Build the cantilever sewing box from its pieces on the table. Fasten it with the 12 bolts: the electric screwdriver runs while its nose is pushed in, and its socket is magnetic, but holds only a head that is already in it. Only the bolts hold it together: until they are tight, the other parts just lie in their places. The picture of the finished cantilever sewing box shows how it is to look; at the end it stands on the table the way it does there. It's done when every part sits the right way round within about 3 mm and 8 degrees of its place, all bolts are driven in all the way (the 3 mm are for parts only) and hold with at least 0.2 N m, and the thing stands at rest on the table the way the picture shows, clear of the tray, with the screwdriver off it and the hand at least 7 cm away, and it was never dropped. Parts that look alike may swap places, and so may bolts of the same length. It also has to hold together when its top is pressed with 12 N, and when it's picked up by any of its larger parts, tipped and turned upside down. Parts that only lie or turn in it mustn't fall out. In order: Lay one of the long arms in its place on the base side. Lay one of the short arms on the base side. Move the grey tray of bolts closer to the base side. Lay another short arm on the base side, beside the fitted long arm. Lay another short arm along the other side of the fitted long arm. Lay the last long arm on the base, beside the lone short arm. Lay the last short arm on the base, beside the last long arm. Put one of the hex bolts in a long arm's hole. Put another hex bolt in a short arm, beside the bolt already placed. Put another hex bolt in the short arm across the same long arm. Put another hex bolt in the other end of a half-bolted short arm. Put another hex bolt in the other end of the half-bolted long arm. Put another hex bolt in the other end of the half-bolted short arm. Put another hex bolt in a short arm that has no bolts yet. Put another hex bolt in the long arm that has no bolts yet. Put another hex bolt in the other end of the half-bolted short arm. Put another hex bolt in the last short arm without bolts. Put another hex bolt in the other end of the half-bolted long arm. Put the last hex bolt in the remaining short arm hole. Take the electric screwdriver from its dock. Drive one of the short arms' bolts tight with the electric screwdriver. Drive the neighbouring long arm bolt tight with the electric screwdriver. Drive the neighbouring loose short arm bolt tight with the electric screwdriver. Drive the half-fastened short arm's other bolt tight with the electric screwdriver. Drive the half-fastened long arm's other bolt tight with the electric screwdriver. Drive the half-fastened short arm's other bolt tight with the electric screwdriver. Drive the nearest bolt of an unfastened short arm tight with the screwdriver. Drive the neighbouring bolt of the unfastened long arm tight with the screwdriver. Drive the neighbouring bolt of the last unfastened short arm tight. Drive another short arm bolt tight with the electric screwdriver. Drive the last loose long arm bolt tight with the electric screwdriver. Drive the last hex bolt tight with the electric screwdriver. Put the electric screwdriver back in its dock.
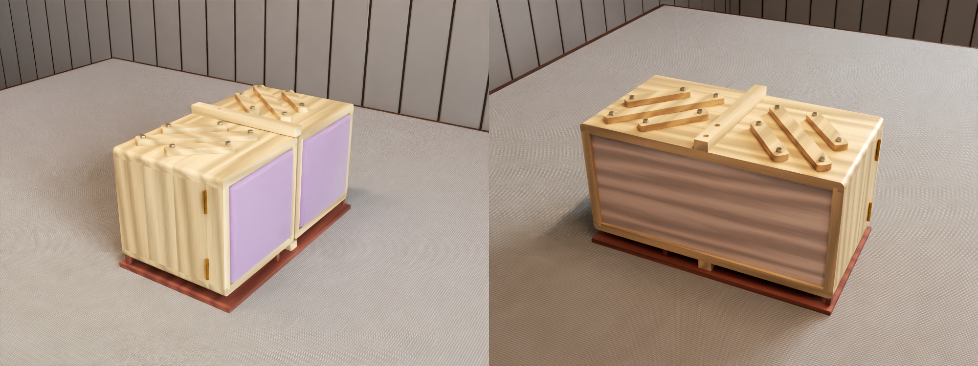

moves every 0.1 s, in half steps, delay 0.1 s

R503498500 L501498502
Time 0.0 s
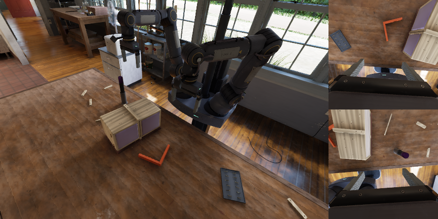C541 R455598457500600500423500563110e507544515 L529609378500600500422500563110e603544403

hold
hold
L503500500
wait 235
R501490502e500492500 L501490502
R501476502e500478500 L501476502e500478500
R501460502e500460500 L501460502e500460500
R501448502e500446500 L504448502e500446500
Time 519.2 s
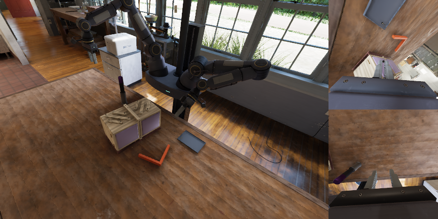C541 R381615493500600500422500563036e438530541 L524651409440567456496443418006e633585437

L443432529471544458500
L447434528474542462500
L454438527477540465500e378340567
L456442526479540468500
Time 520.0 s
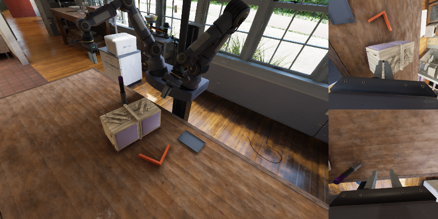C541 R381615494500600500422500563036e438530542 L502625419456581461424444468006e583524454

L454462527482548465500e438472563
L449470529483552462500
L447488531484554461500
L446502529485556462500
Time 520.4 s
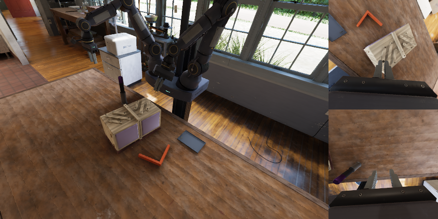C541 R381615494500600500422500563036e438530542 L492619424464586464408461500006e573520464

L446528529487556464500e403496511
L449550529488556465500e396504491
L452564527491552468500e395512478
L459560523495546473500
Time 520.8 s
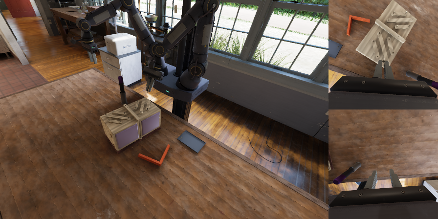C541 R381615493500600500422500563036e438530542 L480628430475591468410491543006e547519465

L474552515497532481500e431518479
L488540508498518491500
L498522501
L503506500500502500500
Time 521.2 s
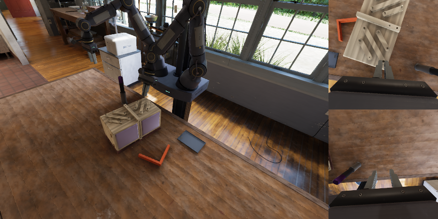C541 R381615494500600500422500563036e438530542 L475637432479593470418500557006e537522463

hold
hold
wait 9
L503500500
L504502502499500498500
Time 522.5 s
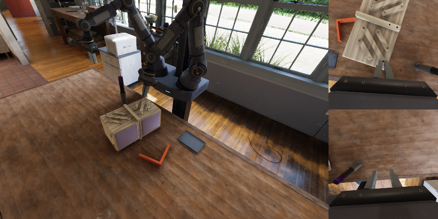C541 R381615494500600500422500563036e438530542 L475637432479593470418500557006e537522463

L506506500496500495500
L506508500493500492500
L504508502495500491500
L504508502
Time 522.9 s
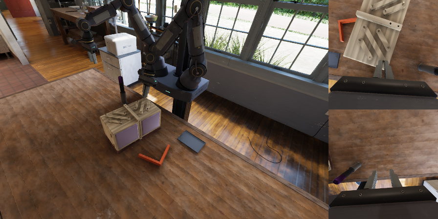C541 R381615494500600500422500563036e438530542 L476639432482593467418504557006e534523464

L504506499499500498500
L504504499
hold
hold
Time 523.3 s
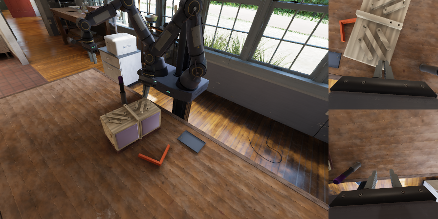C541 R381615494500600500422500563036e438530542 L476639432483593466418506557006e532523465

hold
hold
hold
L503502500
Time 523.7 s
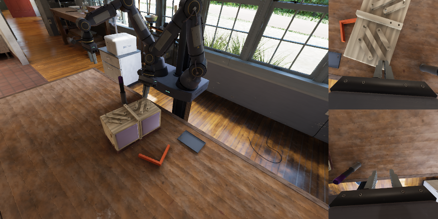C541 R381615494500600500422500563036e438531542 L476639432483593466418506557006e532523465

L504500502
L501500502
L498500501
L501500502
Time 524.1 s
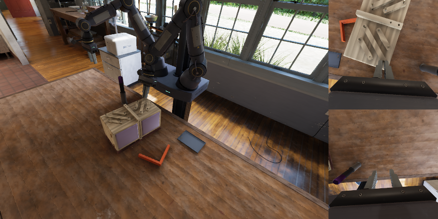C541 R381615494500600500422500563036e438531542 L476639432484593466418506557006e532523465

L506500500
L506498500
L500498500
L503498500
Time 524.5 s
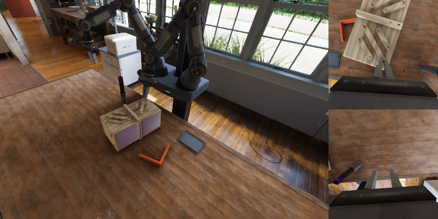C541 R381615494500600500422500563036e438530542 L476639432484593466418506557006e532523465

L507498499
L504498499
L499498498
L499500498
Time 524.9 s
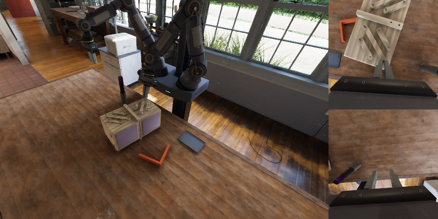C541 R381615494500600500422500563036e438530542 L476639432484593466418506557006e532523465

L504500499
L507500499
L502500499
hold
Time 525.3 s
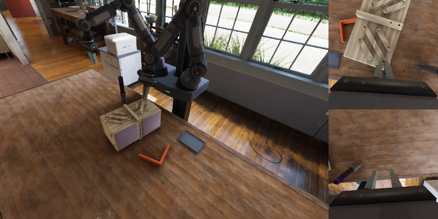C541 R381615494500600500422500563036e438530542 L476639432484593466418506557006e533523464

L501502502
hold
hold
hold
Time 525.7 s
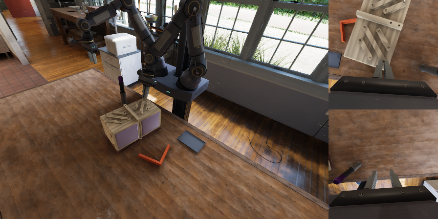C541 R381615494500600500422500563036e438530542 L476639432484593466418507557006e532523465

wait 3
L504498502
L506494500
L504488499
L503486500
L501488502
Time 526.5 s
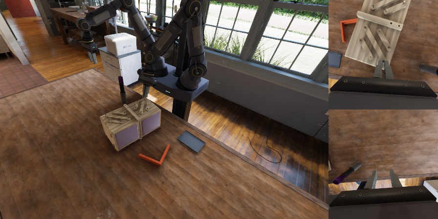C541 R381615494500600500422500563036e438531542 L476638432484593466418506557006e534523464

hold
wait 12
L503500500
L501504502
L501508502
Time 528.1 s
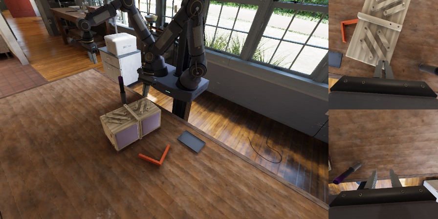C541 R381615494500600500422500563036e438530542 L476637432484593466418506557006e534523464

L501508502
L503508500
L503508500
L501508502
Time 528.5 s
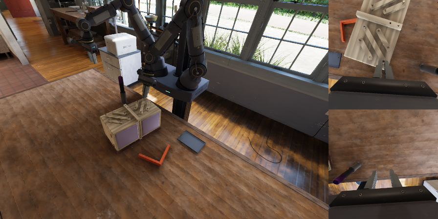C541 R381615494500600500422500563036e438530542 L476639432484593466418506557006e533523464

hold
hold
hold
hold
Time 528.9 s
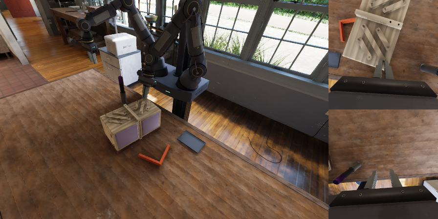C541 R381615494500600500422500563036e438530542 L476640432484593466418506557006e532524464

hold
hold
L503502500
L503504500
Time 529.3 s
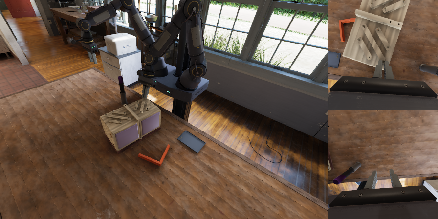C541 R381615494500600500422500563036e438530542 L476640432484593466418506557006e532524464

L503504500
L503504500
L503504500
L503504500
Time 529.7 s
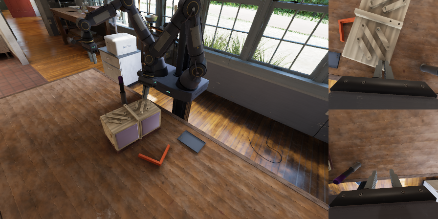C541 R381615494500600500422500563036e438530542 L476641432484593466418506557006e531524465

hold
L503498500
hold
hold
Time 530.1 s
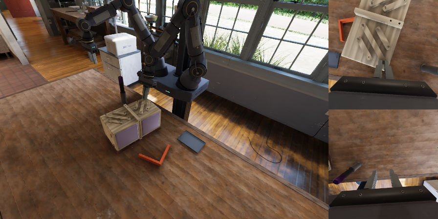C541 R381615494500600500422500563036e438530542 L476641432484593466418506557006e530524465

hold
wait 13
L501500502500500500515
L501500502500500500514
hold
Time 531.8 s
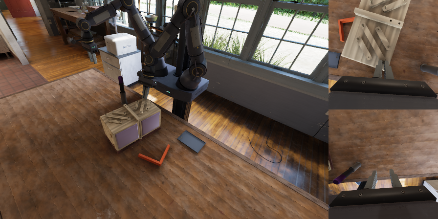C541 R381615494500600500422500563036e438530542 L476641432484593466418507557006e530524465

hold
hold
hold
L503492500
L504478499500496503500
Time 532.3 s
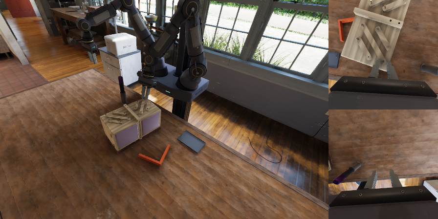C541 R381615494500600500422500563036e438530542 L476641433484593466418506557020e531524464

L510464496501488507493
L525460489502476514500
L541464480504464523500
L560478471505456530500
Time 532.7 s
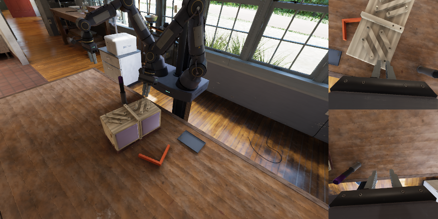C541 R381615494500600500422500563036e438530542 L478635431482592465413502550013e538522464

L569490466506450534500e557488522
L575496464506446537500
L572496463509446537500
L573496462510446539500
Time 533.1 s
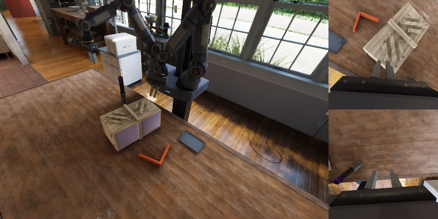C541 R381615494500600500422500563036e438530542 L490633425473588462404478517013e550519468

L570498462512448538500
L570500465513450539500
L569504466514450541500e486500526
L567506467516450539500e486500499
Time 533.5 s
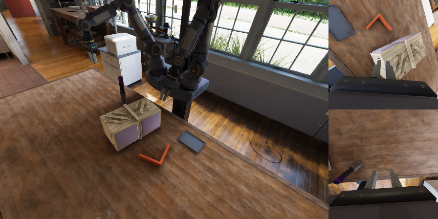C541 R381615494500600500422500563036e438531542 L507633416463583458417450475013e555518475

L567512465517450541500
L564518467519452542500
L557522471519456539500
L547522477516464534500
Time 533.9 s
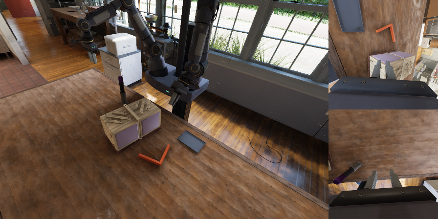C541 R381615493500600500422500563036e438530541 L520636409455576454449435443013e555519464

L539522484515470529500
L535522488515472526500
L532524485515472526500
L529528485517472528500
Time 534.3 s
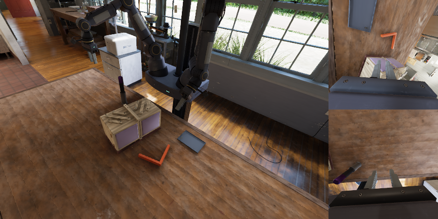C541 R381615493500600500422500563036e438530542 L527640406449571451477435428013e555522448

L528532483518472529500
L531542484519470534500
L531550484523468538500
L532562485527464543500
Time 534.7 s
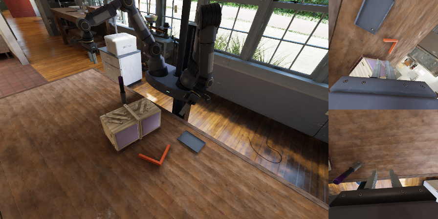C541 R381615494500600500422500563036e438530542 L533648402444566449507443418013e548536424

L535568485528462544500
L535572485530464546500
L532570485530466546500
L529568488531468545500
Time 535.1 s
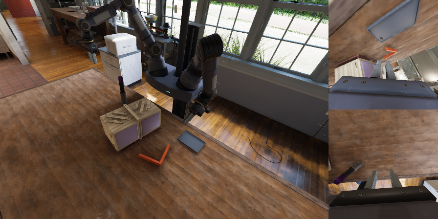C541 R381615493500600500422500563036e438530542 L538660399439559447540465415013e552555405

L526564490529472542500e551602455
L519552494519482528500
L510542499512490516500
L504520502
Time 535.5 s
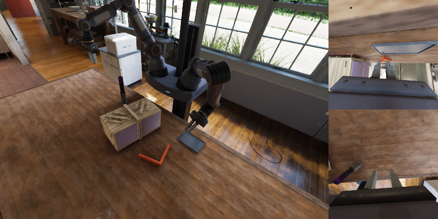C541 R381615493500600500422500563036e438531542 L544675396433550446562497421013e564579394

L504508502501498502500
hold
hold
hold
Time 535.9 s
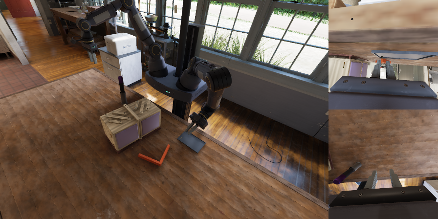C541 R381615493500600500422500563036e438531542 L544677396433550445563500422013e565580393

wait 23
L492500497
L477502489
L469504482
L471504483
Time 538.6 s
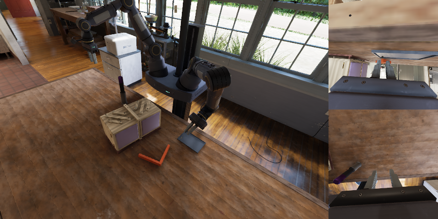C541 R381615493500600500422500563036e438531542 L541677395433550445563499422013e562579393

L480506486
L488510492
L492512497
L495512497
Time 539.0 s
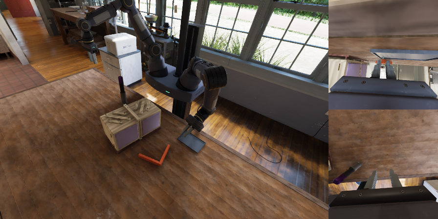C541 R381615493500600500422500563036e438531542 L537679392433550445563499422013e560580393

L496508498
hold
L501500502
hold
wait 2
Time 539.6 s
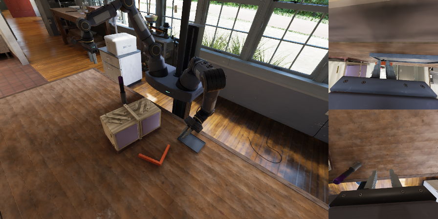C541 R381615493500600500422500563036e438531542 L536681391433550445563499422013e559581393

hold
L504498502
L506498500
L507498496
L506498495
L505500496
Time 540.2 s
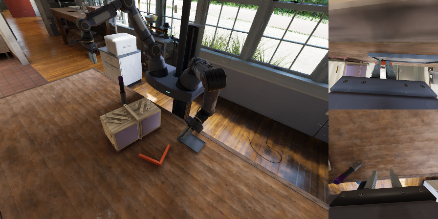C541 R381615493500600500422500563036e438531542 L537680391433550445563499422013e560581393

L503504500
L501506502
L500506500
hold
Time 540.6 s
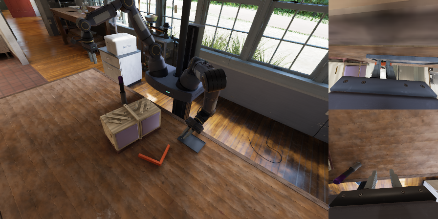C541 R381615493500600500422500563036e438531542 L537681391433550445563499422013e560582393

hold
L501502502499500498487
hold
L501502502502500499500
hold
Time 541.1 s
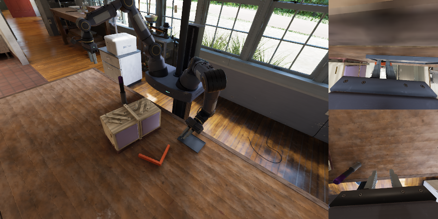C541 R381615493500600500422500563036e438531542 L537681391433549445563499422006e560582393

hold
hold
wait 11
L501494502499500496500
L498478504495504491500e481472506
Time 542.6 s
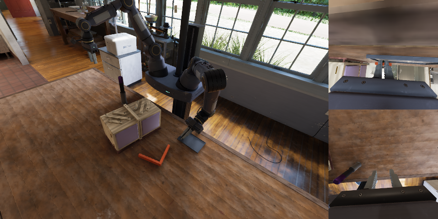C541 R381615493500600500422500563036e438531542 L537681391433550445563499422006e560582393

L488458508490510482500
L474440515484516466500
L463430522479522455500
L463426525476528449500
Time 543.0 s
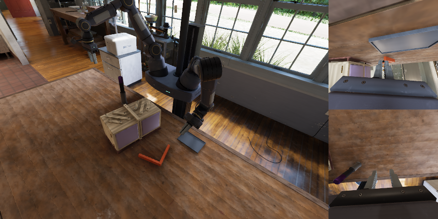C541 R381615493500600500422500563036e438530542 L533672392438557446554482418006e553571396

L465424523477532446500
L465422523477532446500
L462424523479532449500
L466434522484530455500
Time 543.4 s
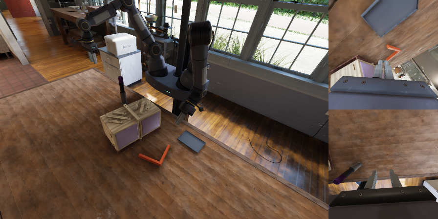C541 R381615494500600500422500563036e438530542 L524654398452571448518450415006e540536427

L468440518488528460500
L471446518490526464500
L469452519491526465500
L470456524492528464500
